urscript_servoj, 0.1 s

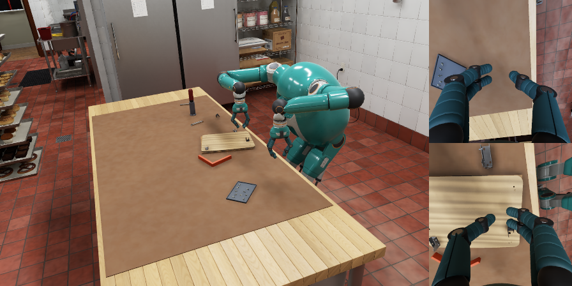R joints 99 54 -65 124 87 -95 -74, 395 -87 847, 0 -1 -100, -97 25 0, 18, tips 0 -18 145, 12 18 146, -12 18 146. L joints 71 107 -46 118 -77 82 -161, 410 399 893, 0 0 -100, -96 27 0, 29, tips 0 24 145, 12 -22 146, -12 -23 146. Torso joints 388. Base. Camera 1119 1621 1669, -27 -85 -45, -94 34 -7
servoj([1.7272, 0.9416, -1.1315, 2.1628, 1.5232, -1.6516, -1.2986]) # right
rq_move(218) # right
set_thumb([0.000, -0.018, 0.145]) # right
set_index([0.012, 0.018, 0.146]) # right
set_middle([-0.012, 0.018, 0.146]) # right
servoj([1.2452, 1.8760, -0.7951, 2.0630, -1.3381, 1.4252, -2.8130]) # left
rq_move(196) # left
set_thumb([0.000, 0.024, 0.145]) # left
set_index([0.012, -0.022, 0.146]) # left
set_middle([-0.012, -0.023, 0.146]) # left
set_torso([0.388])
set_base([0.000, 0.000, 0.0000])

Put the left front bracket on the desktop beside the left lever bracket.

servoj([1.6864, 1.0393, -1.1118, 2.2146, 1.5286, -1.6372, -1.3464]) # right
rq_move(155) # right
set_thumb([0.000, -0.034, 0.145]) # right
set_index([0.012, 0.033, 0.147]) # right
set_middle([-0.012, 0.033, 0.147]) # right
servoj([1.2453, 1.8757, -0.7951, 2.0613, -1.3360, 1.4261, -2.8141]) # left
set_index([0.012, -0.023, 0.146]) # left
set_base([0.000, 0.000, 0.0001])
